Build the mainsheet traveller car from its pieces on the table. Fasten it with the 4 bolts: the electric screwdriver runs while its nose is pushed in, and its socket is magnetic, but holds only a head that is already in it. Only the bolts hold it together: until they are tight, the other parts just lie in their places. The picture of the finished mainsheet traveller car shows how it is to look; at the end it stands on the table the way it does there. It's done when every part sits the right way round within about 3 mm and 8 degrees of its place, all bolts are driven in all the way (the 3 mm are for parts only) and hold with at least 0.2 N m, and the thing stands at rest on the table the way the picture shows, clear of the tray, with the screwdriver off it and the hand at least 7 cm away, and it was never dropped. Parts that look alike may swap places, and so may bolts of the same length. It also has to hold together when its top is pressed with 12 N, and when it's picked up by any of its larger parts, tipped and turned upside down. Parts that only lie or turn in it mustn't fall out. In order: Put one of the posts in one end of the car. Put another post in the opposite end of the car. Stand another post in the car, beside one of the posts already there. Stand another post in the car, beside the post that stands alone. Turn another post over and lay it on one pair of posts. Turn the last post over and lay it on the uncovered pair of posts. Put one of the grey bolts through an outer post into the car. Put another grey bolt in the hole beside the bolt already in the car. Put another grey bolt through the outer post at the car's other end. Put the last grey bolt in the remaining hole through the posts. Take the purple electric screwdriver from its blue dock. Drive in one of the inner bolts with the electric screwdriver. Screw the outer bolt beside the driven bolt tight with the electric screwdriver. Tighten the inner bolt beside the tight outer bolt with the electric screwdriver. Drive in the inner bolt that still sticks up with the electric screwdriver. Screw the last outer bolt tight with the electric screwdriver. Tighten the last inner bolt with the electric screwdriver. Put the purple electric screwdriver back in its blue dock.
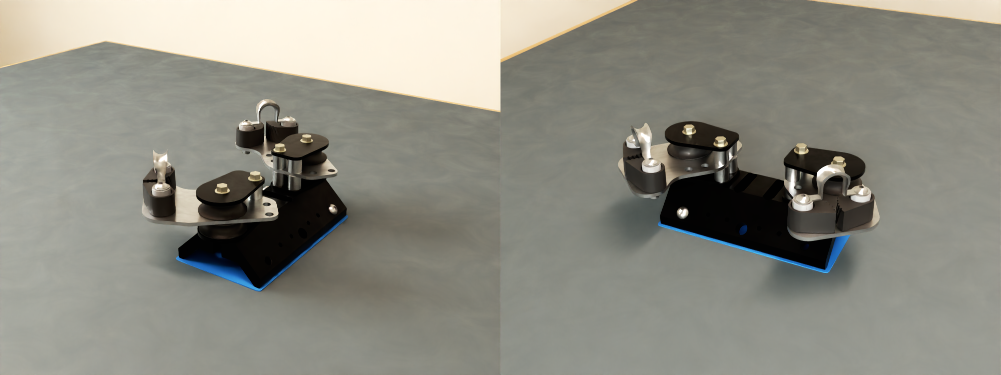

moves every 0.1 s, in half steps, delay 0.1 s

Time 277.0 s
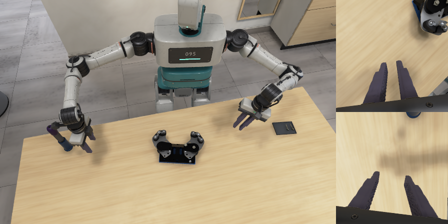C557 R408742361500600500507500600055e396685435 L587737382475597499409477534020e651701433

L597512519526492489496e521462521
L598514522525494488500
L598514522525494488500e511474513
L596516521526494489500e510466508
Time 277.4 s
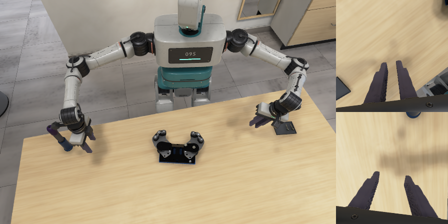C557 R408743361500600500507500600055e396686435 L609740386481597518406477524019e655694438

L598520522526494487500e505472503
L598522522526494487500e501484498
L595526518524494486500e498488492
L593530517524494486500e494486483
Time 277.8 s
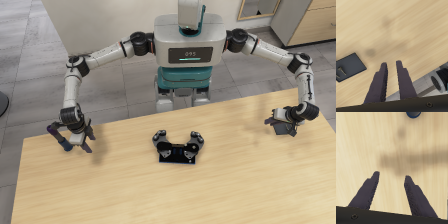C557 R408742361500600500507500600055e396685435 L630744391487592536403481515019e656688439

L591530518524496486500e490482476
L589536517523496483500e484488471
L585544515523496483500
L578550516523496483500
